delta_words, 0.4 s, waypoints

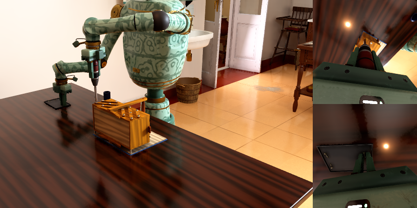R -529 742 1934, -1 100 0, 80 1 -61, 10. L -275 457 1566, 0 100 0, 51 0 86, 35. Base. Camera 757, 0 36 93, 100 -1 0

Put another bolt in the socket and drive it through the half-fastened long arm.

R right 0 tipaway 0 close 10 L down 5 tipaway 0 close 10 B500499500
